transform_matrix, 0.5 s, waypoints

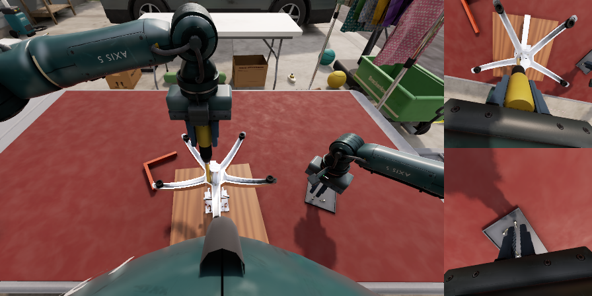R 437 -311 42, -1 1 -100, 70 71 0, 10. L 407 39 308, 0 -1 -100, -1 -100 1, 34. Base. Head 0 47. Camera 108 0 604, 68 0 -73, 0 -100 0
right matrix: -0.714 0.700 -0.007 0.437 0.700 0.714 0.010 -0.311 0.012 0.002 -1.000 0.042; gripper: 0.010
left matrix: 1.000 -0.006 -0.004 0.407 -0.006 -1.000 -0.006 0.039 -0.004 0.006 -1.000 0.308; gripper: 0.034
base: 0.000 0.000 0.000
head: 0.001 0.821

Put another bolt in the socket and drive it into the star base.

right matrix: -0.714 0.700 -0.008 0.437 0.700 0.714 0.010 -0.313 0.013 0.002 -1.000 0.037
left matrix: 1.000 -0.009 -0.006 0.407 -0.009 -1.000 -0.007 0.039 -0.006 0.007 -1.000 0.307; gripper: 0.000
